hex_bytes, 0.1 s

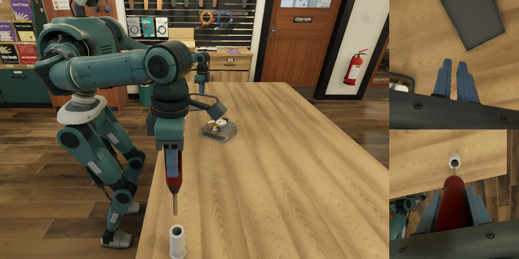R -41 294 365, 0 100 1, 1 1 -100, 36. L 49 481 1277, 0 100 0, 49 0 87, 10. Base. Camera 605, 1 50 87, 100 -1 0

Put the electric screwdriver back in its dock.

805803865800800800FF3800800800800800800E8D800800800
